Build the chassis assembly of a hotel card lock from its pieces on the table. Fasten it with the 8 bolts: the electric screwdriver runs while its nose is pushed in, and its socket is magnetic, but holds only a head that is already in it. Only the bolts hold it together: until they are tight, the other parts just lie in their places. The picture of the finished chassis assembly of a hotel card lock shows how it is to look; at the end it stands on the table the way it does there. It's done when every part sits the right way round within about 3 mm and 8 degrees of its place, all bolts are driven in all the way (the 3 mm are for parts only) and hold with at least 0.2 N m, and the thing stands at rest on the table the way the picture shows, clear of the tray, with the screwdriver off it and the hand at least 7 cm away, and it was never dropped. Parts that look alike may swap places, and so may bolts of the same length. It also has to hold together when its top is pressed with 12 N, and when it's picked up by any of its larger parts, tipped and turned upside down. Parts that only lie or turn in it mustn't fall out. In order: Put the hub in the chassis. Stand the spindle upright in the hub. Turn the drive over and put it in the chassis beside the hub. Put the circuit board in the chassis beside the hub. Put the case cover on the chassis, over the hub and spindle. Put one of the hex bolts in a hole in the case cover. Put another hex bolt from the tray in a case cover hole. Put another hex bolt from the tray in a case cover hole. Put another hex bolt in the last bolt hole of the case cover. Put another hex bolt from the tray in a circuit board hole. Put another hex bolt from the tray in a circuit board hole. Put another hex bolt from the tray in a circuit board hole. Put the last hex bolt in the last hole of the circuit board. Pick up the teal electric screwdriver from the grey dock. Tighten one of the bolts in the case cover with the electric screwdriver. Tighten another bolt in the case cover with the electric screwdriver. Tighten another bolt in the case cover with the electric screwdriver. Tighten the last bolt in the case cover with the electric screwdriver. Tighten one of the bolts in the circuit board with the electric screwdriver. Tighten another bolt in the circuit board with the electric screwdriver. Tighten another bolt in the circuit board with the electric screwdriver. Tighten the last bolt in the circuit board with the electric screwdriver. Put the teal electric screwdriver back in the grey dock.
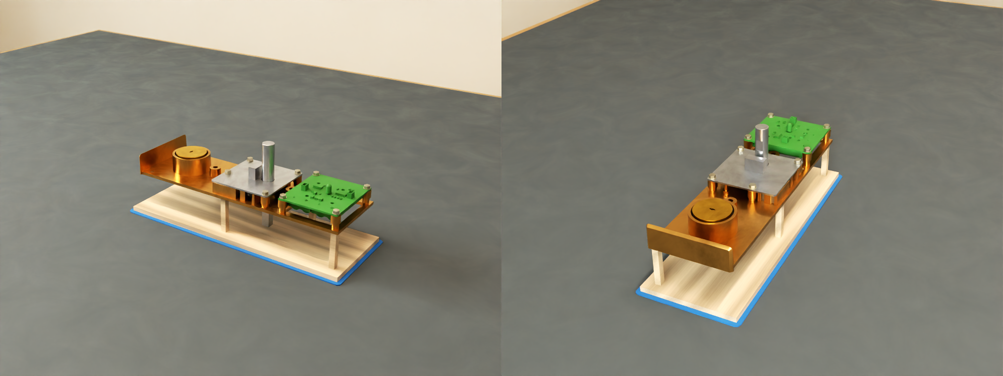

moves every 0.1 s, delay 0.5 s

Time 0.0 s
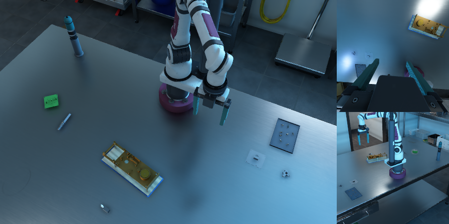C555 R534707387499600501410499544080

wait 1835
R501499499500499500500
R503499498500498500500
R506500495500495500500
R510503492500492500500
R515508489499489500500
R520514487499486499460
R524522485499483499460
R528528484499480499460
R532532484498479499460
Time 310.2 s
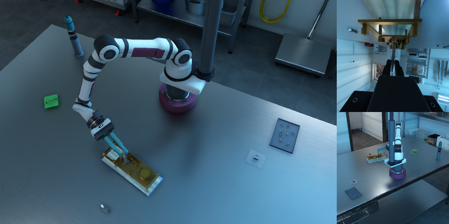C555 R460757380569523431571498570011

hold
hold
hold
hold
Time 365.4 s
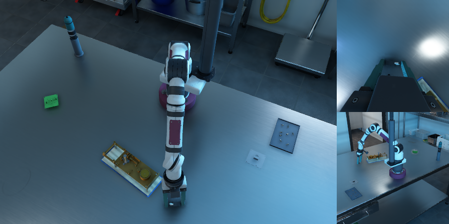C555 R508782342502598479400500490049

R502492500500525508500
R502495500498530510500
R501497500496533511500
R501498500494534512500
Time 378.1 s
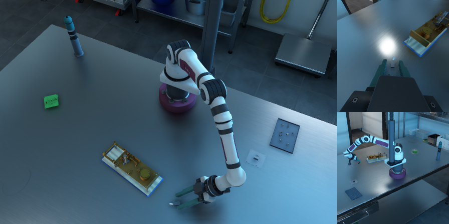C555 R510776342429570493490500600034

R500508501
R500506501500500500497
R500504500
hold
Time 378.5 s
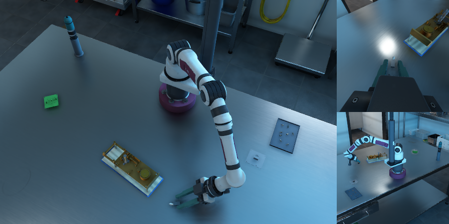C555 R509779342429570493490500600028

hold
R500500500500500500497
hold
R500500500500500500497
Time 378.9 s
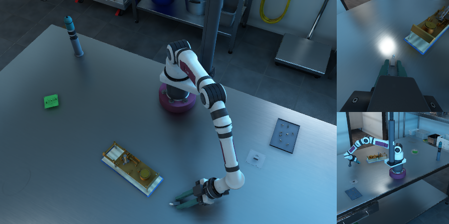C555 R509782342428570494491500600022

hold
R500500500500500500497
hold
R500500500500500500497
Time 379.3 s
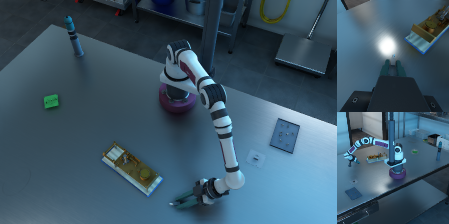C555 R509782342428570494491500600016

hold
R500500500500500500497
hold
hold
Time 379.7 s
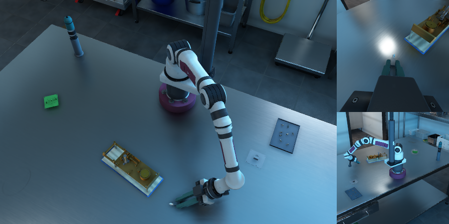C555 R509782342428570494491500600011

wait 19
R500499500
R500498500
R500495501501499500500
R500493502503496500500
R502491503507492502500
R504491504512486503500
R505492506517480505500
R506495509523475507500
R507497510526472508500
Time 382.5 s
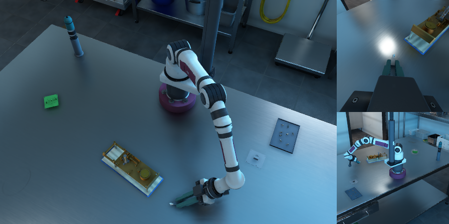C555 R509780342429570493490499599011

R508498511528471509500
R508499511528471510500
R508499511529471511500
R507499512529472512500
